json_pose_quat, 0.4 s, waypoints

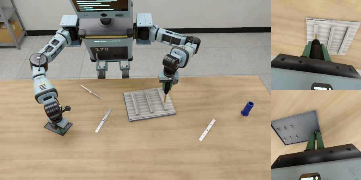R 646 -280 781, 0 0 -100, 45 89 0, 7. L 470 365 940, 0 1 -100, -1 -100 -1, 29. Base. Camera 1349 127 1871, -68 3 -73, 5 100 0
{"right": {"position": [0.646, -0.280, 0.781], "rotation": [0.001, 0.231, 0.973, 0.000], "gripper": 0.007}, "left": {"position": [0.470, 0.365, 0.940], "rotation": [0.003, -1.000, 0.004, -0.002], "gripper": 0.029}, "base": [0.000, 0.000, 0.000]}

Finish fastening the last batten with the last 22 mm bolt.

{"right": {"position": [0.647, -0.281, 0.782], "rotation": [0.001, 0.228, 0.974, 0.001], "gripper": 0.009}, "left": {"position": [0.472, 0.365, 0.934], "gripper": 0.000}}
